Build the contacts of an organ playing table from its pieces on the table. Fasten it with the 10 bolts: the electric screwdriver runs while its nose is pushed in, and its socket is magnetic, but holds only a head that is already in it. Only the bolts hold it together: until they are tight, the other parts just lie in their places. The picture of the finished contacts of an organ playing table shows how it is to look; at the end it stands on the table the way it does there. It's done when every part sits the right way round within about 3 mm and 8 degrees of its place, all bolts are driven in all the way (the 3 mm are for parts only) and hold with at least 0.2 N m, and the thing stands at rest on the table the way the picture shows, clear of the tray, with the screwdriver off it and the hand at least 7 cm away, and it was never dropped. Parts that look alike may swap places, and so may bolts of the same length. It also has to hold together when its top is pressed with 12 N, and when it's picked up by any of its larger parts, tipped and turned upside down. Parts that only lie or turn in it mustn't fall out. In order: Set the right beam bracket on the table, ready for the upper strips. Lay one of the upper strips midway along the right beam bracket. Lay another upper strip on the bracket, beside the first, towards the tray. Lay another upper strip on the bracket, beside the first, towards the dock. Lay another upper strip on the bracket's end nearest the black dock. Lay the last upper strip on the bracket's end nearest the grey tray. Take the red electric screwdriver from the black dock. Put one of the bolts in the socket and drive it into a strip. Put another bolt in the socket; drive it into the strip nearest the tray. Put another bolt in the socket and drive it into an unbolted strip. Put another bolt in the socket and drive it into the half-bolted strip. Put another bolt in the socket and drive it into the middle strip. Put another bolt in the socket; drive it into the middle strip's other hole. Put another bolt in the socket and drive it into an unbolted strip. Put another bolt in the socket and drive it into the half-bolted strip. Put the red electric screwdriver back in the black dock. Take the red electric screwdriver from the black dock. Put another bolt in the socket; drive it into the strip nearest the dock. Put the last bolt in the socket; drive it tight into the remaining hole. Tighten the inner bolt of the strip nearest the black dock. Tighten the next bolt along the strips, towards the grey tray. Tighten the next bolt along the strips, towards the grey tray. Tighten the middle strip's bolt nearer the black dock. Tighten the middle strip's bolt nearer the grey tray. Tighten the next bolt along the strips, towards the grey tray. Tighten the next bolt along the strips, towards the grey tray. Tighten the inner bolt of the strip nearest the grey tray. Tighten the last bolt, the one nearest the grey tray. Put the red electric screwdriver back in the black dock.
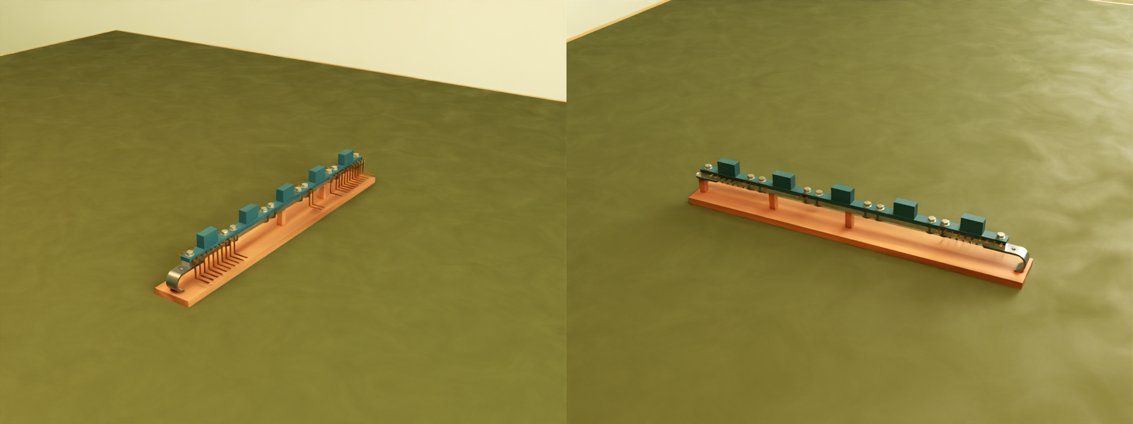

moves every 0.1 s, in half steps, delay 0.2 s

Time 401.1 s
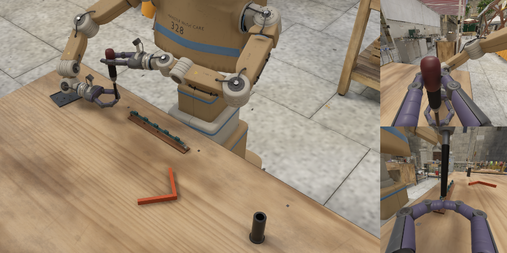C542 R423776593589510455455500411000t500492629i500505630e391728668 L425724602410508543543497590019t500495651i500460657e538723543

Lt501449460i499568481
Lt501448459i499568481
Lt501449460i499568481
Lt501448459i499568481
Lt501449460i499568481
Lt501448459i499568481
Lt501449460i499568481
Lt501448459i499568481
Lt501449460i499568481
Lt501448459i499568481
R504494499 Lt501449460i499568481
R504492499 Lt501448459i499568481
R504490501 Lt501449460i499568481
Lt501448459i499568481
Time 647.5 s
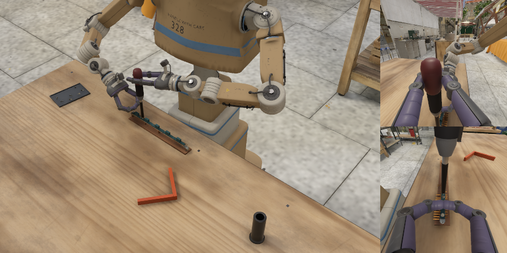C542 R440779585561556444432500426000t500493629i500504629e398741683 L449735587411505546546496589014t500493651i500462657e567727538

Lt505451460i495563482
Lt505451460i495563482
Lt505452461i495562482
Lt505451460i495562483
Lt505451460i495562483
Lt505451460i495562483
Lt505451461i495562483
Lt505451460i495563483
L502496500t505451461i495563483
Lt505450460i495563483
L504496499t505451461i495563483
Lt505451460i495563483
Lt505451461i495563483
Lt505451460i495563482
Lt505451461i495563482
Lt505451460i495563482
Lt505451461i495562482
Lt505450460i495562483
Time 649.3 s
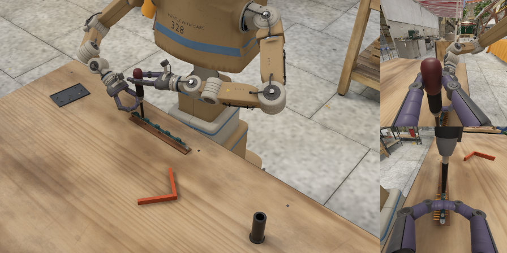C542 R440779585561556444432500426000t500493629i500504629e398741683 L449735587411505546546496589013t500492650i500463657e567727538

Lt505451460i495562483
Lt505450460i495562483
Lt505451461i495562483
Lt505451460i495562483
Lt505451461i495562483
Lt505451460i495563483
Lt505452461i495563483
Lt505451460i495563483
Lt505451460i495563483
Lt505451460i495563483
Lt505452461i495563483
Lt505451460i495563483
L500498500t505452461i495563483
L500502500t505451460i495563482
L500504500t505451460i495563482
L502502502t505451460i495563482
Lt505451461i495562483
Lt505451460i495562483
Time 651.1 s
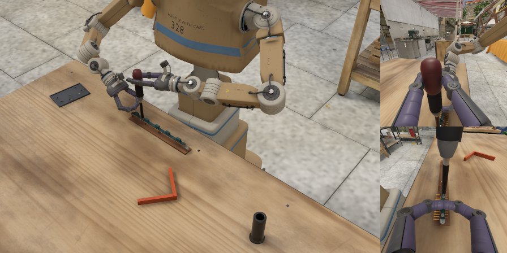C542 R440779585561556444432500426000t500493629i500504629e398741683 L449736587411505546546497589012t500493650i500464657e567727538

Lt505451461i495562483
Lt505450460i495562483
Lt505451460i495562483
Lt505450460i495562483
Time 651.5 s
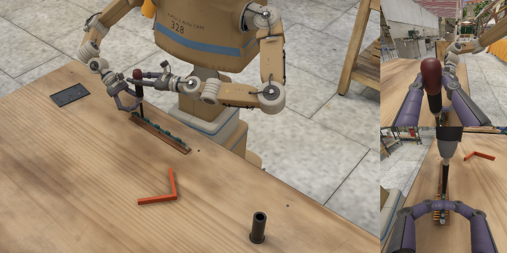C542 R440779585561556444432500426000t500493629i500504629e398741683 L449736587411505546546497589013t500493651i500463657e567727538

Lt505451461i495562483
Lt505451460i495562483
Lt505451460i495562483
Lt505451460i495562483
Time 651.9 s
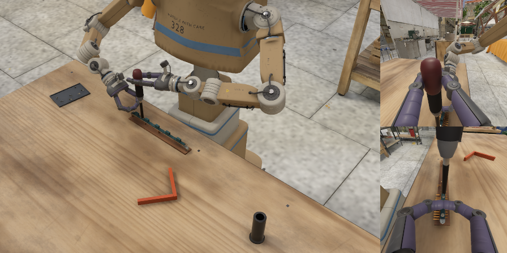C542 R440779585561556444432500426000t500493629i500504629e398741683 L449736587411505546546497589013t500493651i500463657e567727538

Lt505452461i495562483
Lt505451460i495562483
Lt505452461i495562483
Lt505451460i495562483
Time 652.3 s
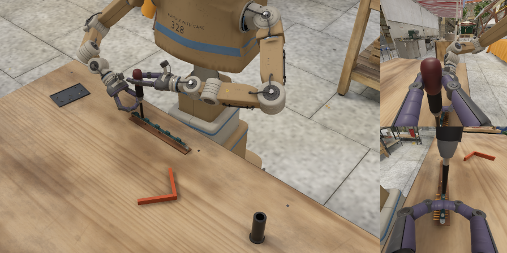C542 R440779585561556444432500426000t500493629i500504629e398741683 L449736587411505546546497589013t500492650i500463657e567727538

Lt505451460i495562483
Lt505451460i495562483
Lt505451461i495562483
Lt505451460i495562483
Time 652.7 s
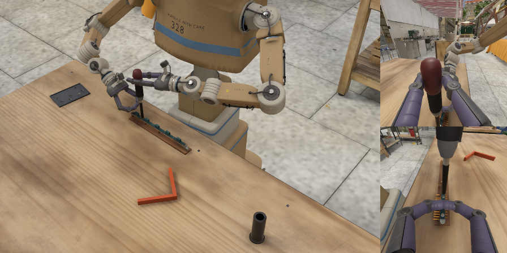C542 R440779585561556444432500426000t500493629i500504629e398741683 L449736587411505546546497589013t500492650i500463657e567727538

Lt505451461i495562483
Lt505450460i495562483
L502500502500496500500t505451461i495562483
L503500503500484500500t505451460i495562483
L501500504500472500500t505451461i495562483
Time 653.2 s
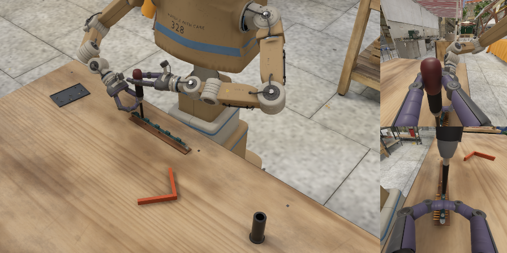C542 R440779585561556444432500426000t500493629i500504629e398741683 L449736587411505546545497589014t500493651i500463657e567727538

L499500504500466500500t505451460i495562483e502530518
L500500502500476500500t505451461i495562483
L502500502500500500500t505451460i495562483
L506500501500524500500t505451461i495562483
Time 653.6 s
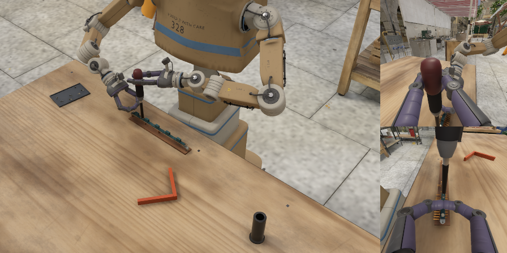C542 R440779585561556444432500426000t500493629i500504629e398740683 L448736587404505528528497596013t500493650i500463657e568732540

L508500498500534500500t505451460i495562483
L509500496500538498500t505451461i495562483
L507500496500538498500t505451460i495562483
L507500496500536500500t505451461i495562483
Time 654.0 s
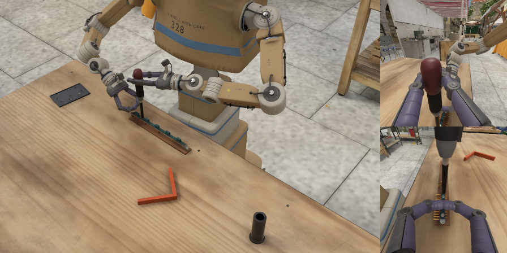C542 R440779585561556444432500426000t500493629i500504629e398740683 L449736587410504543543497590013t500493650i500463657e568728539

L508500498500532500500t505451460i495562483
L506500499500520498500t505451460i495562483
L502498502500496498500t505451460i495562483
L499500504500476500500t505452461i495562483
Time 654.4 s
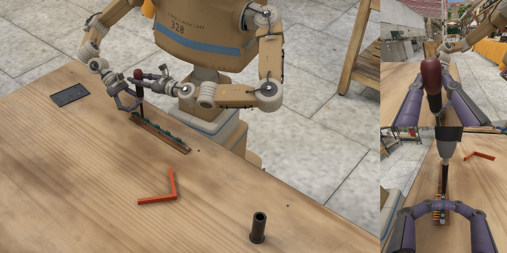C542 R440779585561556444432500426000t500493629i500504629e398740683 L451736587422505563563497578013t500493650i500463657e564723536

L499500504500468500500t505451460i495562483
L499500504500472500500t505451460i495562483e516520509
R502498500 L500500502500482500500t505451460i495562483
Lt505451461i495562483
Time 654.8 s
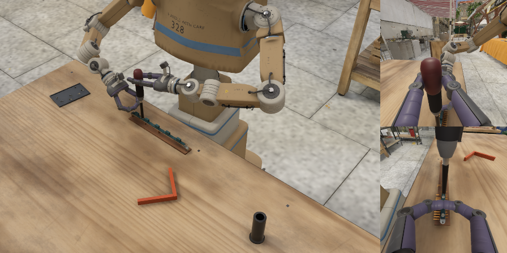C542 R440779585561556444432500426000t500493629i500504629e398740683 L450736587414505550550497586013t500492650i500463657e566725537

Lt505451460i495562483
Lt505451461i495562483
Lt505451460i495562483
Lt505451461i495562483
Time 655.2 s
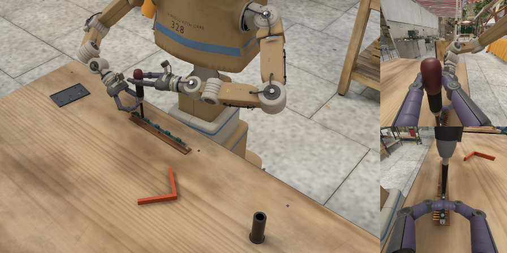C542 R440779585561556444432500426000t500493629i500504629e398740682 L449736587411505546546497589013t500493650i500463657e567727538

Lt505451460i495562483
L502498502t505451461i495562483
L502494502t505451460i495562483
L502492502t505451461i495562483
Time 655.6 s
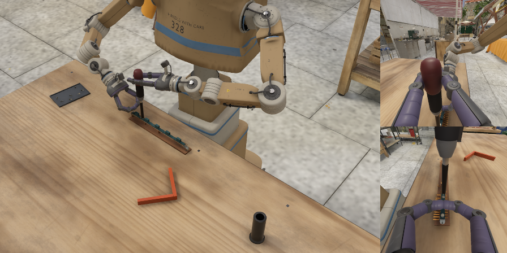C542 R440779585561556444432500426000t500493629i500504629e398740682 L450736587411505546546497589013t500493650i500463657e567727538

Lt505451460i495562483
Lt505451461i495562483
Lt505451460i495562483
Lt505452461i495562483
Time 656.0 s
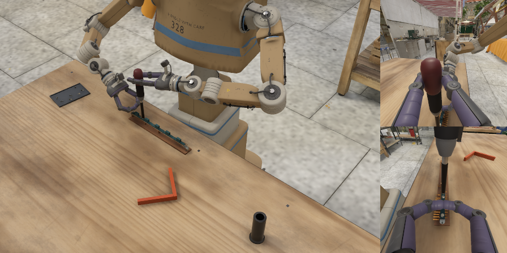C542 R440779585561556444432500426000t500493629i500504629e398740682 L450735587411505546546497589013t500493650i500463657e567726538

Lt505451460i495562483
Lt505452461i495562483
Lt505451460i495562483
Lt505452461i495562483
Lt505451460i495562483
Lt505451460i495562483
Lt505451460i495562483
Lt505451461i495562483
Lt505451460i495562483
Lt505451461i495562483
Lt505451460i495562483
Lt505451461i495562483
Lt505451460i495562483
Lt505451461i495562483
Lt505451460i495562483
Lt505451461i495562483
Lt505451460i495562483
L498500502t505451461i495562483
L497506503t505451460i495562483
L500504502t505452461i495562483
L506502501t505451460i495562483
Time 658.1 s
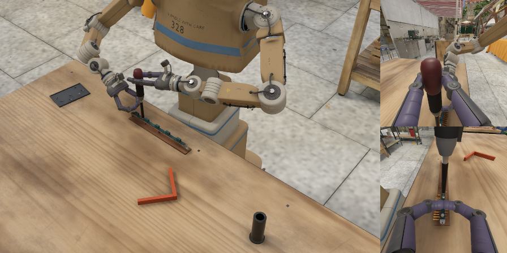C542 R440779585561556444432500426000t500493629i500504629e398740683 L449735587411505546546497589013t500493650i500463657e567726538

Lt505452461i495562483
Lt505451460i495562483
Lt505452461i495562483
Lt505451460i495562483
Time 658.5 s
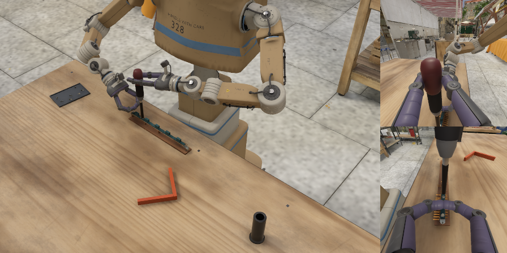C542 R440779585561556444432500426000t500493629i500504629e398740682 L449736587411505546546497589013t500492650i500463657e567727538

Lt505451460i495562483
Lt505451460i495562483
Lt505452461i495562483
Lt505451460i495562483
Lt505452461i495562483
Lt505451460i495562483
Lt505451460i495562483
Lt505451460i495562483
Lt505452461i495562483
Lt505451460i495562483
Lt505452461i495562483
Lt505451460i495562483
Lt505451460i495562483
Lt505451460i495562483
Lt505452461i495562483
L502502502500494500500t505451460i495562483
L500500502500482500500t505452461i495562483
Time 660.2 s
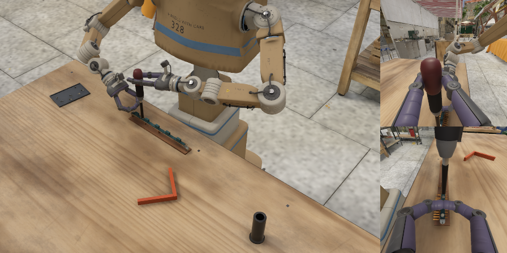C542 R440779585561556444432500426000t500493629i500504629e398740682 L449736587411505546546497589013t500492650i500463657e567727538

L500500502500470500500t505451460i495562483
L498500502500466500500t505451460i495562483
L500500502500478500500t505451460i495562483
L504500501500504498500t505452461i495562483e499490494
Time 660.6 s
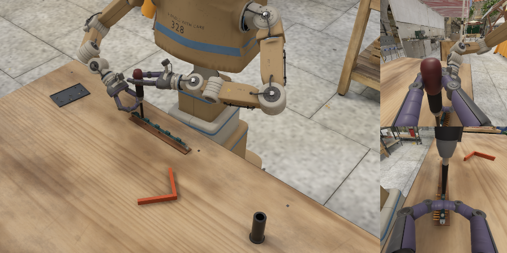C542 R440779585561556444432500426000t500493629i500504629e398740682 L449736587407505536536497593013t500492650i500463657e568730540

L506500499500526500500t505451460i495562483
L507500496500534500500t505452461i495562483
L509500496500536498500t505451460i495562483
L508500498500538498500t505451460i495562483
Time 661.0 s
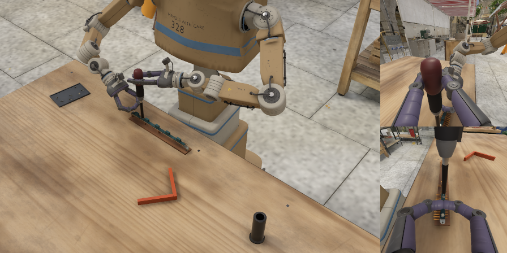C542 R440779585561556444432500426000t500493629i500504629e398740682 L449736587406505535535497594013t500492650i500463657e568730540

L508500498502536500500t505451460i495562484
L507500496500532500500t505452461i494562484e473472489
Lt505451460i494562483
L500500502500494498500t505452461i495563483
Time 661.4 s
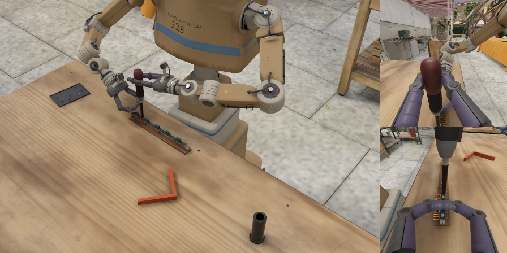C542 R440779585561556444432500426000t500493629i500504629e398740682 L450736587418505558557497582013t500492650i500463657e565724537

L499500504500474498500t505451460i495563483
L499500506500466500500t505451460i495563483
L499498504500472500500t505451460i495563483
L500500502500484500500t505451461i495563483
